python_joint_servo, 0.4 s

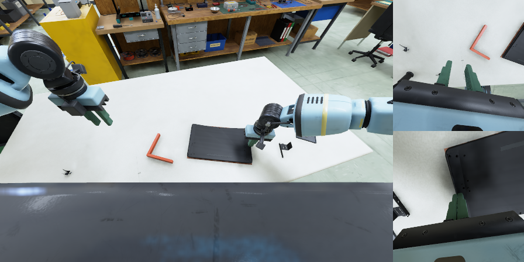R joints 109 45 -123 101 -98 57 -115, 459 -267 796, 1 0 -100, 12 99 0, 0. L joints 103 64 -75 119 92 -99 54, 420 308 1024, 0 -1 -100, -1 -100 1, 30. Torso joints 458. Base. Head 0 56. Camera 153 0 1362, 56 0 -83, 0 -100 0
right.servo_j([1.906, 0.782, -2.153, 1.760, -1.717, 0.990, -2.000])
right.gripper.move(0.000)
left.servo_j([1.798, 1.113, -1.310, 2.068, 1.598, -1.728, 0.948])
left.gripper.move(0.030)
torso.move(0.458)
base.move(0.000, 0.000, 0.000)
head.move(-0.001, 0.978)

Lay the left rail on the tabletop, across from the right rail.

right.servo_j([1.900, 0.780, -2.153, 1.754, -1.722, 0.984, -2.000])
right.gripper.move(0.003)
